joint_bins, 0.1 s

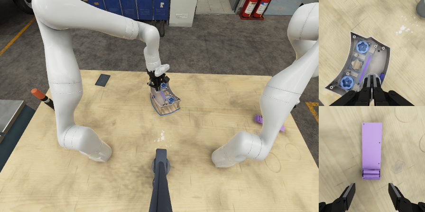R joints -17 40 38 106 -21 52 -50, 331 -616 79, -20 4 -98, -89 41 19, 70. L joints 7 37 -40 93 13 59 84, 419 33 169, -14 -14 -98, -74 68 1, 3. Camera -93 3 810, 51 2 -86, 5 -100 0

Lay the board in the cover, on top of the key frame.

128 128 128 128 128 128 128 210 134 135 129 118 130 132 129 0
